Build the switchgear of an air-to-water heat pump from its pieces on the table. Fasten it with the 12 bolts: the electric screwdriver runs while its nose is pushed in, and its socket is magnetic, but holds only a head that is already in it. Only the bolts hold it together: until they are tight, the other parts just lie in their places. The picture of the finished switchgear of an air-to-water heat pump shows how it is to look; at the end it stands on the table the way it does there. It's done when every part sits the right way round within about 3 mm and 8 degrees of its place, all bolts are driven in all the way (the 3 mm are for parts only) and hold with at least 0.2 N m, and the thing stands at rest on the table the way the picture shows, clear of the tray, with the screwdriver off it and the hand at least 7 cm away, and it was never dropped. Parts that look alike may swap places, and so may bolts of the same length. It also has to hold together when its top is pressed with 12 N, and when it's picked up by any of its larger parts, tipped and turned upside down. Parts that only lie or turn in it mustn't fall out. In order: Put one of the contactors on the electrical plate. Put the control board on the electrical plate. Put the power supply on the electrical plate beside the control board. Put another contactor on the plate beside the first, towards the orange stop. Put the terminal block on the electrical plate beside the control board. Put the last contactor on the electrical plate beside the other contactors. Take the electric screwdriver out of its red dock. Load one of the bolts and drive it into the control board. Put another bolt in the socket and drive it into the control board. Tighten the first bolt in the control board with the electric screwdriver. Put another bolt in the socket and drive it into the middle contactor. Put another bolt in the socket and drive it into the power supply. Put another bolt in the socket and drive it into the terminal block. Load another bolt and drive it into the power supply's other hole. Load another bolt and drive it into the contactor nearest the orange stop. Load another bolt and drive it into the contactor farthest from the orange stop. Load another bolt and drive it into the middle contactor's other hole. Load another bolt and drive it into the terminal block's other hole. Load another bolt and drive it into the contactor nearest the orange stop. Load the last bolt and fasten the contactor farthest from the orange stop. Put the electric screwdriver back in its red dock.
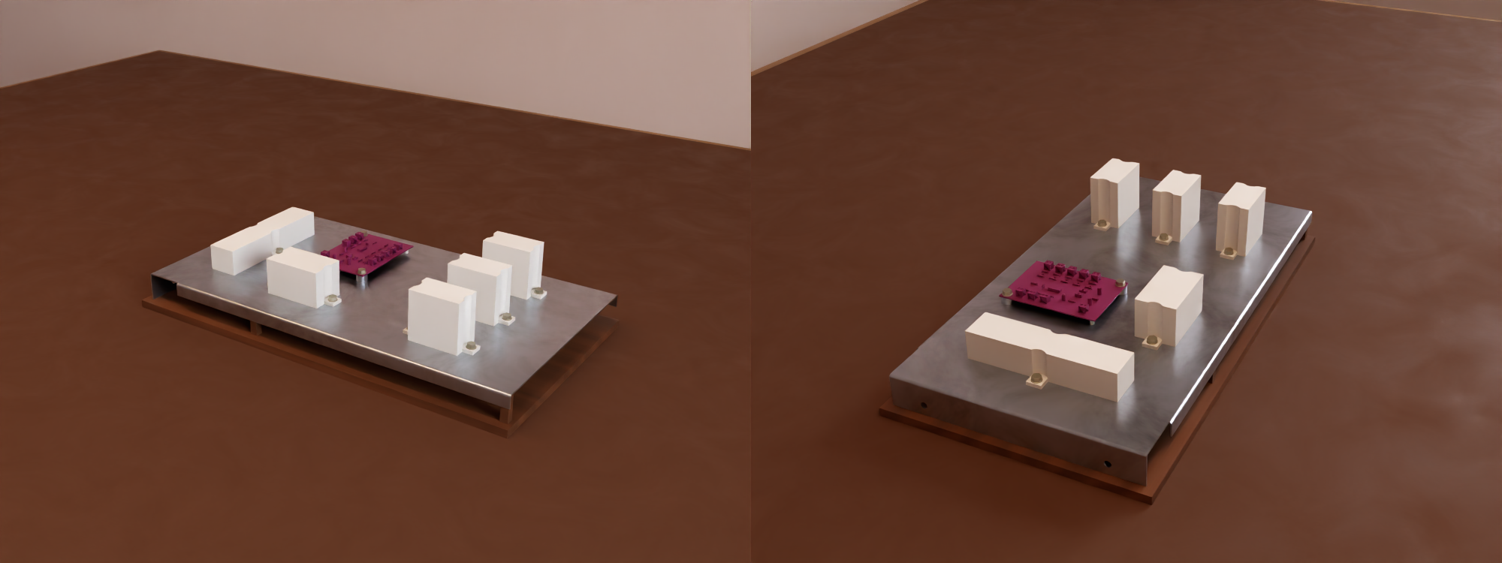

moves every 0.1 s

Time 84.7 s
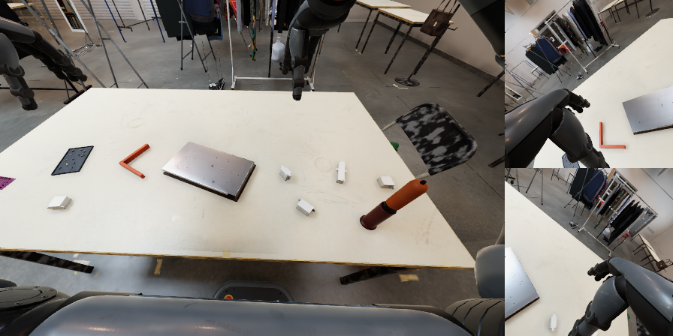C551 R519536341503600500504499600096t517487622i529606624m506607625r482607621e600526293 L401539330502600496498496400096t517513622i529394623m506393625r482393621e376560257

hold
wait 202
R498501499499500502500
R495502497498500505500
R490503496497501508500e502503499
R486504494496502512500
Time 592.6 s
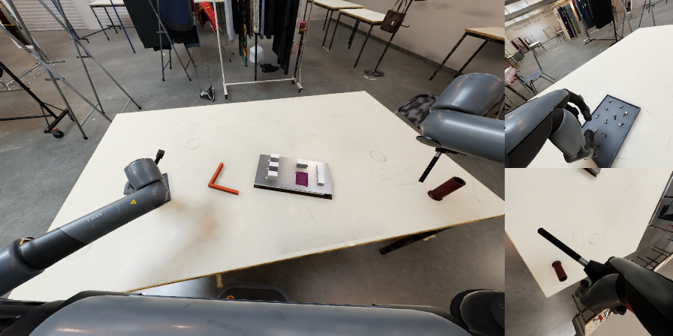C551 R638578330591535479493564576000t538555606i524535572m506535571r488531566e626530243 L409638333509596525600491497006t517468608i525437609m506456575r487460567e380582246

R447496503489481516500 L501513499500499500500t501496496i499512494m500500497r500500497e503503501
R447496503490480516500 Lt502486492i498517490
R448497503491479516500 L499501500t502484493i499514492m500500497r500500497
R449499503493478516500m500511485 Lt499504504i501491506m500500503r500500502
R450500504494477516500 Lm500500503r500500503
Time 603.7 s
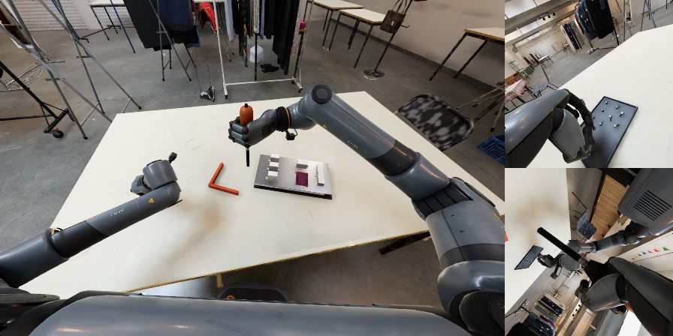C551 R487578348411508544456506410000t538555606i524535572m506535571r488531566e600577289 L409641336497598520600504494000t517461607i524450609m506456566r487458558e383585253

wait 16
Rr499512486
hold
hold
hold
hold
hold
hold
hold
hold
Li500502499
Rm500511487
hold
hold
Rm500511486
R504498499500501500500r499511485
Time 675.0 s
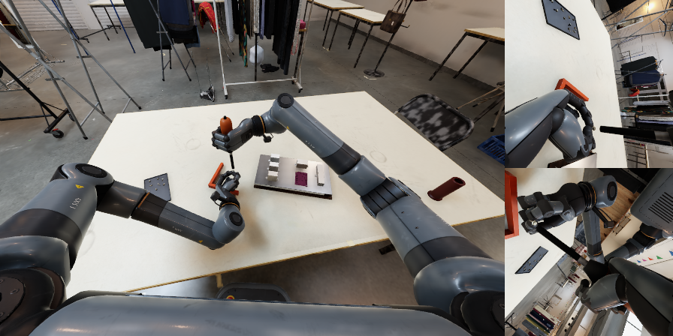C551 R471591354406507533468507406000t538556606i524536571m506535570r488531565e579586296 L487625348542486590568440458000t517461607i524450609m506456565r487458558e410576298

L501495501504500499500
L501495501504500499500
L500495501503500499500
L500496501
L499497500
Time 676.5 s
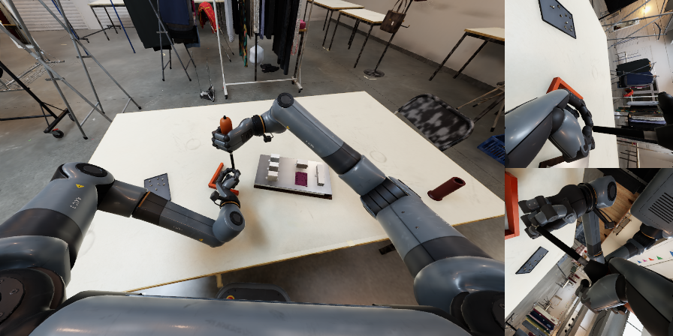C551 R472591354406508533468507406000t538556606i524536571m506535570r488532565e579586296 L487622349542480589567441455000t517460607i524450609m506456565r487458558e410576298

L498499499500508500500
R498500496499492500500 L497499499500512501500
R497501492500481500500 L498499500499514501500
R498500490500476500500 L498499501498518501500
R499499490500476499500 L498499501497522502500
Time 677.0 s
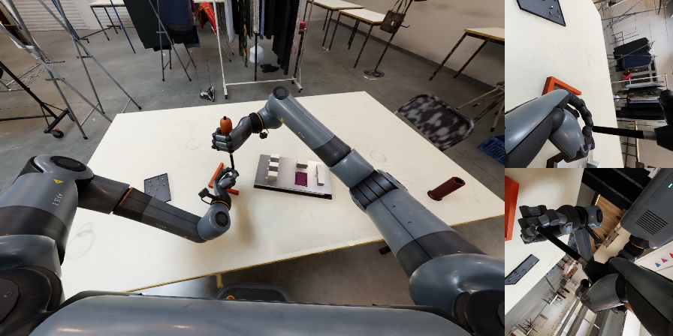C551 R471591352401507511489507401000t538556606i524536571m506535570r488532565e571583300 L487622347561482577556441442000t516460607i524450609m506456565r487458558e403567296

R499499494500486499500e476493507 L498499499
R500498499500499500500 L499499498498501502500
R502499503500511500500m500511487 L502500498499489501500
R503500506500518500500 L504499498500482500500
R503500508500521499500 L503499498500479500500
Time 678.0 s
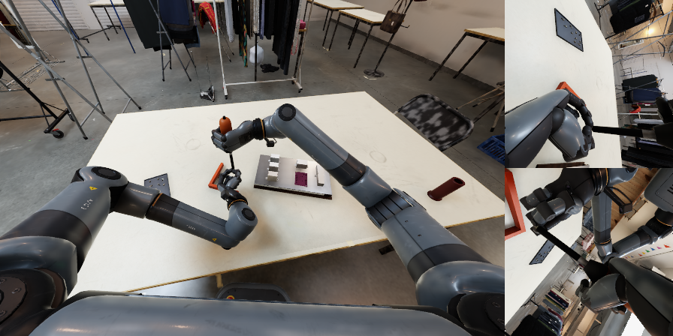C551 R473591357416508554447507416000t538557606i524536571m506535570r488532565e584591291 L487622349522486597576441474000t516460607i524450609m506456565r487458558e417582299

R504500503500514500500
R501500498500500500500 L500499500500500500500
R497501495500489500500 L498499500500512500500
R494500492499481500500 L497499500501519500500
R494499491499477499500e477494515 L497499500501523500500
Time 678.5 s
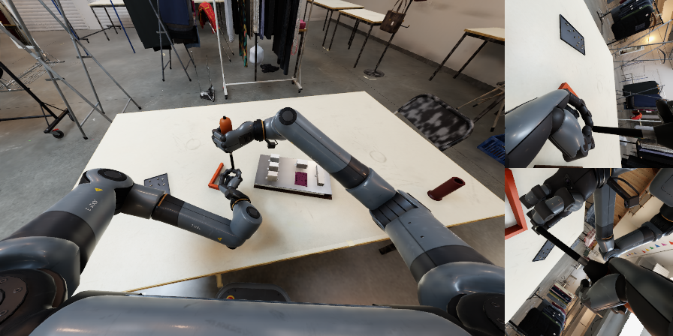C551 R473591356414508551450507414000t538557606i524536571m506535570r488532565e584591291 L487622349524485596576441472000t516460607i524450609m506456565r487458558e416581299

R496499491499477500500 L498500500500524500500
R497499491499477500500 L498500501499524500500t502497498
R498499491499479500500 L498499501499523500500
R498499494500486499500i501510485e484488512 L498500500500515500500
R499500497500494499500i501510485 L499501499500507500500
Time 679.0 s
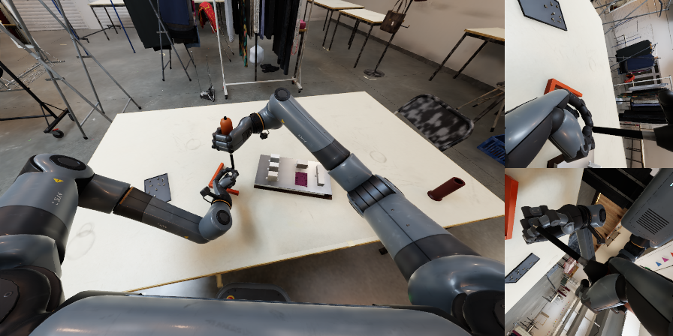C551 R471591352401507516485507401000t538557606i524536571m506535570r488532565e572586299 L487622347557485581560441446000t516460607i524450609m506456565r487458558e404568297

Ri501510485m500511488
Ri501510485
Ri501510485
Ri501510485r499512488
Ri501510485
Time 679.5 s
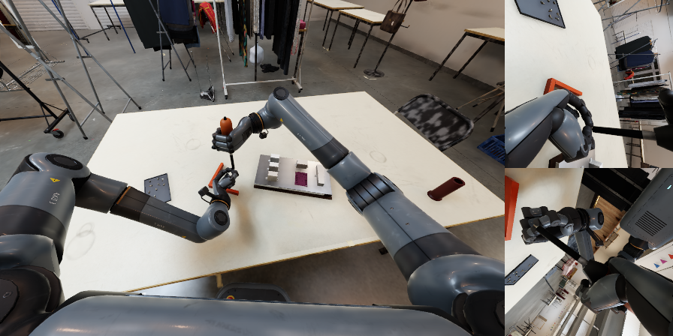C551 R471591352401507515486507401000t538557606i524536571m506535570r488532565e572586299 L487622347559485579559441445000t516461607i524450609m506456565r487458558e403567296

Ri501510485 Lt501497499i500504498
Ri501510485 Li500503498m500500501r500500501
Ri501510485 L500500499500499500500t501498499m500500502
Ri501510485 L501502499500495500500r500501502
Ri501510485 L501504499500491500500m500500502r500501502
L501506499500488500500m500500502r500501502
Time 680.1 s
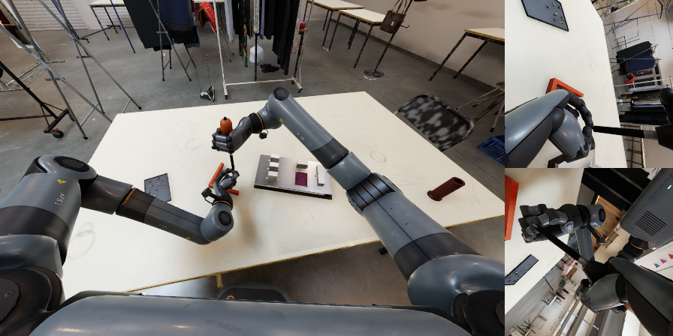C551 R471591352401507515486507401000t538557606i524536571m506535570r488532565e572586299 L487623348553485583563441449000t517461607i524450609m506456567r487459560e405570297

R500498500r499511487 L501508499500487500500i500502499m500500502r500500502
Rr499511487 L501506499500486500500t501499500
R500499499r499511487 L501505499500488500500m500500501r500500501
Ri501510485r499511487 L501503499500493500500m500500501
Ri501510485r499511487 Li500500499r500500501
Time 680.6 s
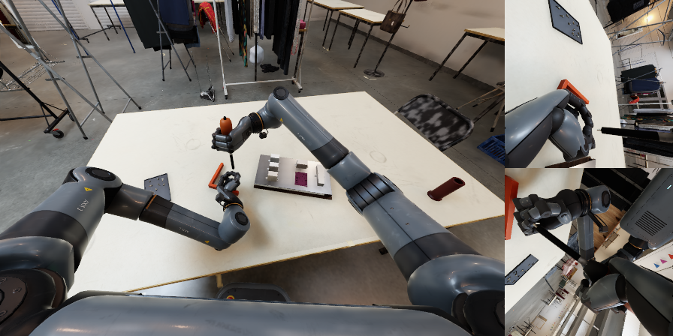C551 R471591352401507515486507401000t538557606i524536571m506535570r488532565e571586299 L487626348535485593572441464000t517460607i524451609m506456570r487459562e413580298

Ri501510485r499511487 Lm500500501
Ri501510485r499511487
Ri501510485r499511487 Li500501500
Ri501510485r499511487
Ri501510485r499511487
Ri501510485r499511487
Ri501510485r499511487
Ri501510485r499511487
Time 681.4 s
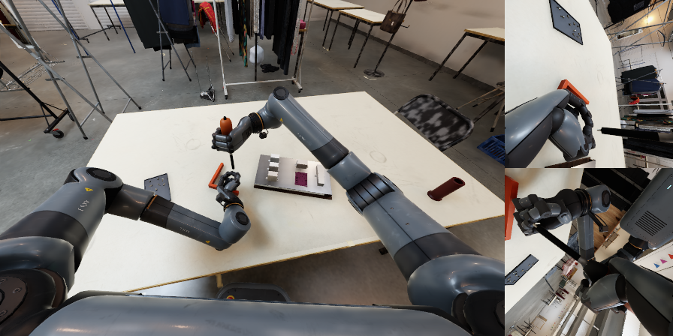C551 R471591352401507515486507401000t538557606i524536571m506535570r488532565e571586299 L487626348535486593572441464000t517460607i524451609m506456570r487459563e413580298

Ri501510485r499511487
Ri501510485r499511487
Ri501510485r499511487
Ri501510485r499511487
Ri501510485r499511487
Ri501510485r499511487
Ri501510485r499511487
Ri501510485r499511487
Ri501510485r499511487
Ri501510485r499511487
Ri501510485r499511487
Ri501510485r499511487
Ri501510485r499511487
Ri501510485r499511487
Ri501510485r499511487
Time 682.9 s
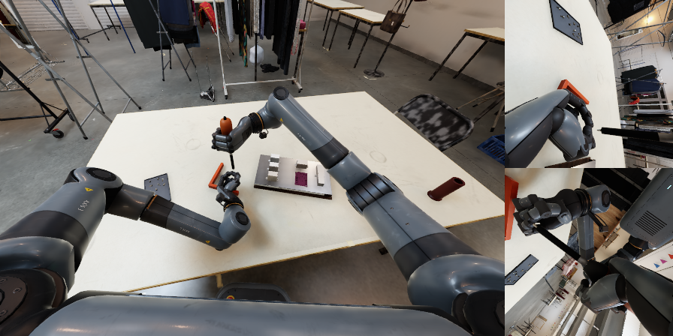C551 R471591352401507515486507401000t538557606i524536571m506535570r488532565e571586299 L487626348535486593572441464000t517460607i524451609m506456570r487459563e413580298

Ri501510485r499511487
Ri501510485r499511487
Ri501510485r499511487
Ri501510485m500511489r499511487
Ri501510485r499511487
Rr499511487
Rr499511487
Rr499511487
Rr499511487
hold
hold
hold
Rm501511488
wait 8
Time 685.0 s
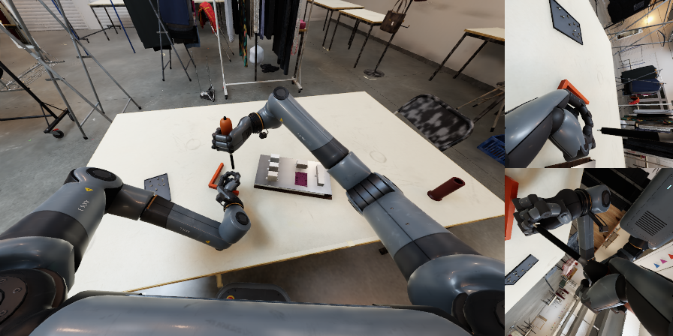C551 R471591352401507515486507401000t538557606i524536571m506535570r488532565e571586299 L487626348535486593572441464000t517460607i524451609m506456570r487459563e413580298

hold
hold
Rm501510488r499511486
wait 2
Rr499511487
Rr499511487
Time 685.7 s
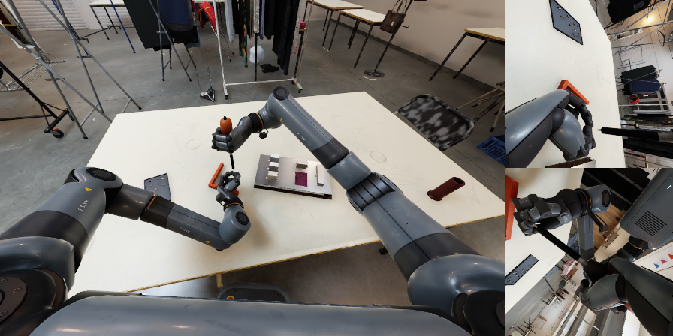C551 R471591352401507515486507401000t538557606i524536571m506535570r488532565e571586299 L487626348535486593572441464000t517460607i524451609m506456570r487459563e413580298

Rr499511487
Rr499511487
Rr499511487
Rr499511487
Rr499511487
Rr499511487
Rr499511487
Rr499511487
Rr499511487
Rr499511487
Rr499511487
Rr499511487
Rr499511487
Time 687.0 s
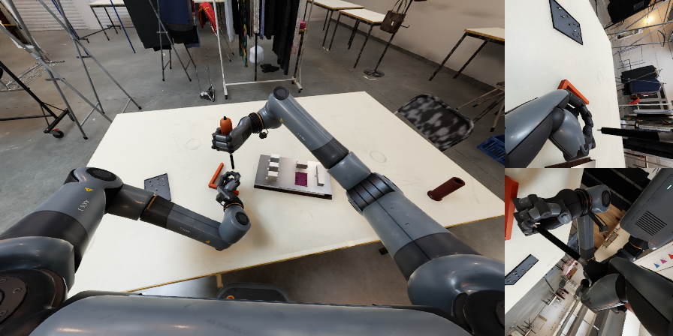C551 R471591352401507515486507401000t538557606i524536571m506535570r488532565e571586299 L487626348535486593572441464000t517460607i524451609m506456570r487459563e413580298

hold
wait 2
R501495500 L497499501499498499500t500501500i500499500m500500501r500500501
R502490500500501499500 L492497504499496498500t500504500i501494500m500500503r500501502
R512489500500505499500 L485494508498492496500t500507500i501490500m500500504r500501503
R527493499500510500500e533506485 L479491513496487493500t500507500i501491500r500501503
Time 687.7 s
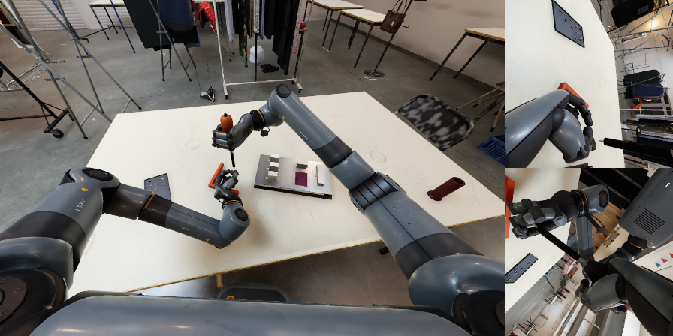C551 R473588352402508518483507402000t538557606i524536571m506535570r488532565e575586298 L483625350528486595572438470000t517464607i525445608m506456573r487460565e411579297

R541498499500515500500 L470488517494483491500r500500502
R549503500500519500500 L463485520493479489500
R551506500500520500500e549510461 L458485519492477488500e485489494
R550506500500520500500 L455488517492476487500
R549505502500521500500m501510488e540501458 L453490514493474486500
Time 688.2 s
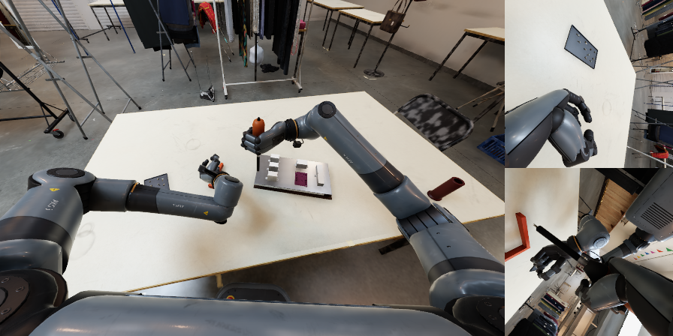C551 R498590352413507550451507413000t538557606i524536571m506535570r488532565e599591280 L461618362489498599562422505004t517468607i525440609m506456575r487460567e403575294

R549504504500521500500 L452492510493473485500
R549504504500521500500e532495459 L452493505493472484500
R549505503500521500500 L452496501493471483500
R549505503500521500500e525490460 L452499499494469482500
R550504504500521500500 L452502496494468481500
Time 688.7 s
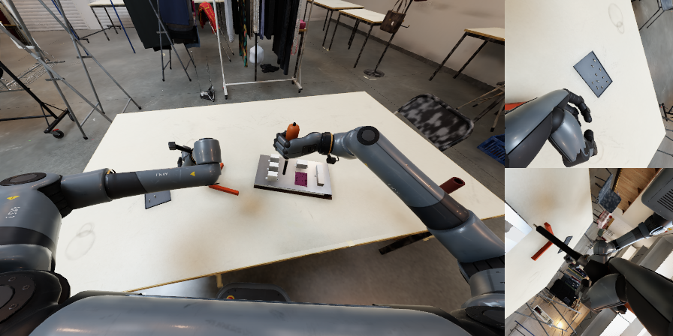C551 R525593355439506579421507439000t538557606i524536571m506535570r488532565e616588257 L431616366442520579522411539004t517468607i525440609m506456575r487460567e396572288

R550504504500521500500e519485463 L456505491495467480500
R550504504500520500500r499512488 L461507486495467480500
R546505503500519500500e513483469 L466509484496467480500
R540508502499518500500 L469509484496467480500
R527515501499512500500r499511488e505493482 L473510486497467479500
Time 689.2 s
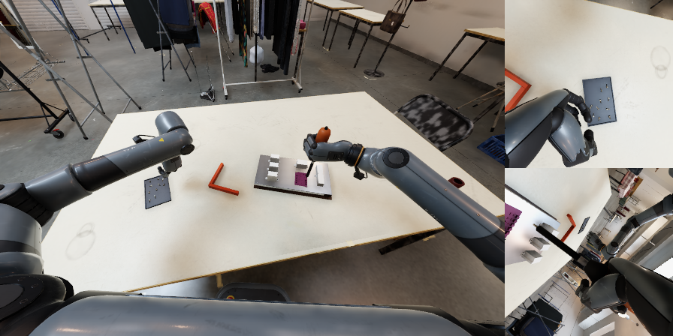C551 R551596356472507596404507471000t538557606i524536571m506535570r488532565e624581240 L407621357421553531462418542004t517468607i525440609m506456575r487460567e389571280

R511523500500506500500e497508491 L478511488498468478500
R502524501e494513496 L483511489498468478500
R500518500e495510498 L486509491498468478500
R500512499 L489508493498469477500
R500510499499500500500e498505500 L491507495499469477500
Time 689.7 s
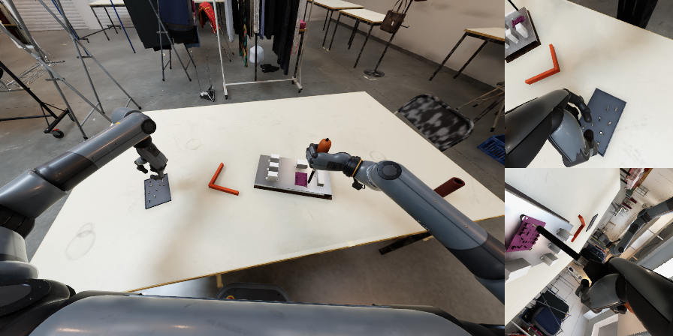C551 R554606356477506597403507476000t538557606i524536571m506535570r488532565e621587236 L397629349445582486416445506004t517468607i525440609m506456575r487460567e385572273

R499506500 L492506498500470477500
L493506501501471476500e495504486
R500499500499500500500 L495512502501477480500
L497521502500484486500
L500523501500491492500
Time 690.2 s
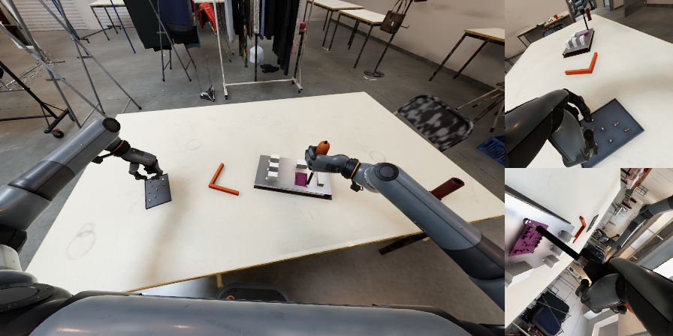C551 R554608356477506597403506476000t538557606i524536571m506535570r488532565e620588236 L396637347490595470409480464004t517468607i525440609m506456575r487460567e384577267

L500517501
L500510500
Rr499511487
R500499499
hold
hold
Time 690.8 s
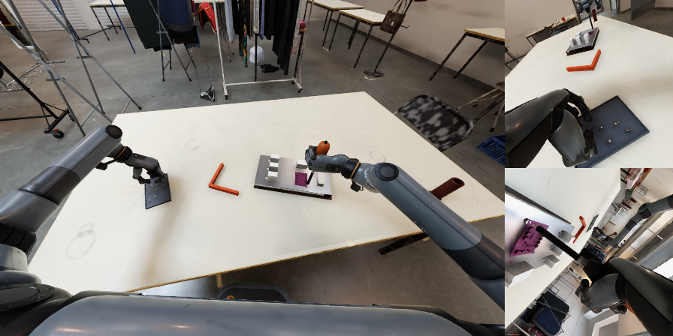C551 R554608356477506597403506476000t538557606i524536571m506535570r488532565e620588236 L396642347494595470410482461004t517468607i525440609m506456575r487460567e385579267

hold
hold
hold
hold
hold
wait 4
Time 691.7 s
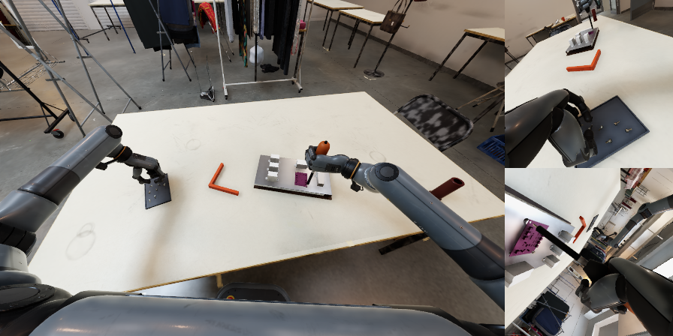C551 R554608356477506597403506476000t538557606i524536571m506535570r488532565e620588236 L396642347493595470410482461004t517468607i525440609m506456575r487460567e385579267

hold
hold
hold
hold
hold
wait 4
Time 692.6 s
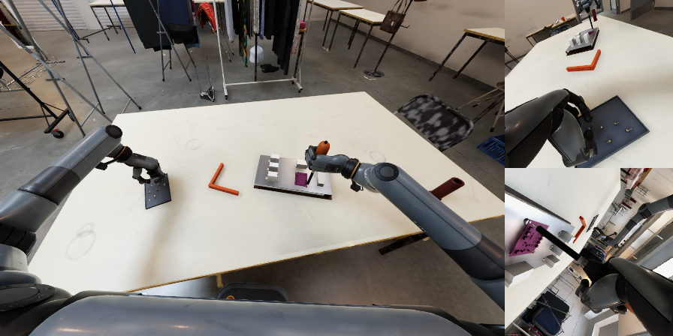C551 R554608356477506597403506476000t538557606i524536571m506535570r488532565e620588236 L396642347493595470410482461004t517468607i525440609m506456575r487460567e385579267

hold
hold
hold
hold
Rm501511488
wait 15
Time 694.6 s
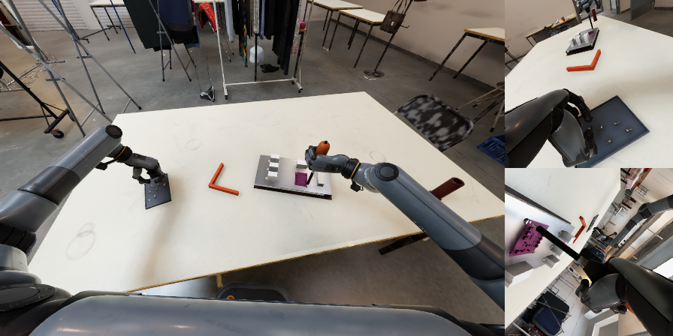C551 R554608356477506597403506476000t538557606i524536571m506535570r488532565e620588236 L396642347493595470410482461004t517468607i525440609m506456575r487460567e385579267

hold
hold
hold
hold
hold
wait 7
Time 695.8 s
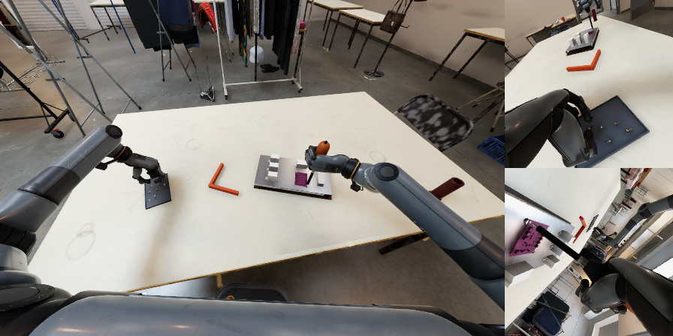C551 R554608356477506597403506476000t538557606i524536571m506535570r488532565e620588236 L396642347493595470410482461004t517468607i525440609m506456575r487460567e385579267

hold
hold
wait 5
Rm501511489
hold
hold
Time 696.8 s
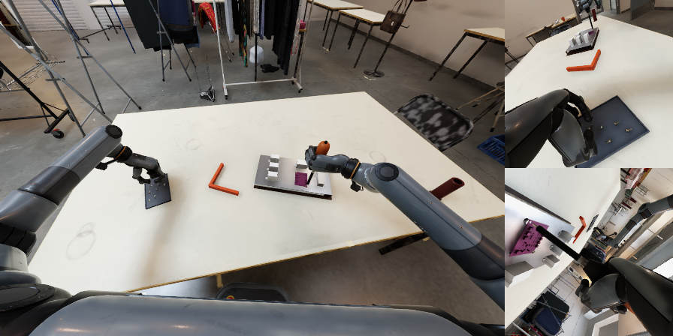C551 R554608356477506597403506476000t538557606i524536571m506536570r488532565e620588236 L396642347493595470410482461004t517468607i525440609m506456575r487460567e385579267

hold
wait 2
L500499500500499500500
R499500500 L498497504501496499500
R499502500 L496493510501493498500
R499502500 L494488517502488497500
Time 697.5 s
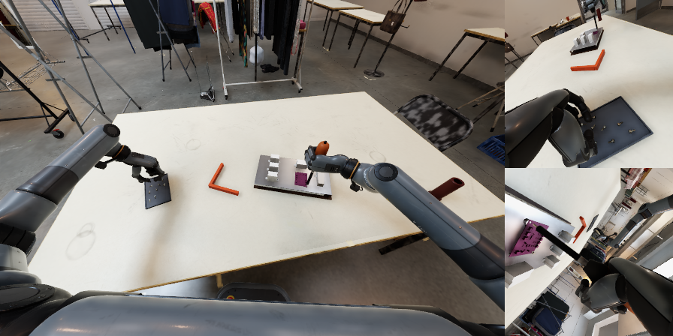C551 R554609356477506597403506476000t538557606i524536571m506536570r488532565e620588237 L395641349496596471412483456004t517468607i525440609m506456575r487460567e385579267

R498502500m501510488 L492486522503484496500
R499502500e502499502 L491495522503483496500
R500502499 L493507520502486497500
R500502499 L496513512501492498500
R500501500 L499512504
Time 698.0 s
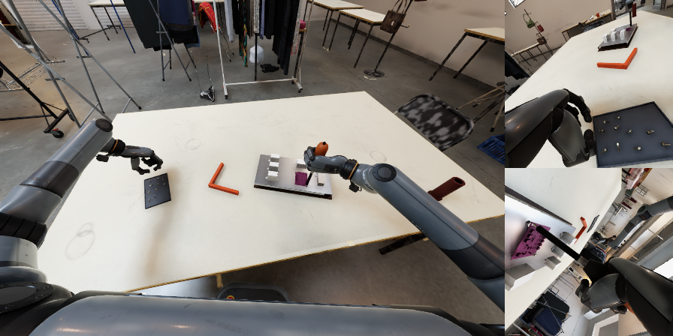C551 R553609356477506597403506476000t538557606i524536571m506535570r488532565e620588236 L392640358509596475424490435004t517468607i525440609m506456575r487460567e387580271

R500501500 L500508499501499500500
hold
R500502499
hold
R501502498
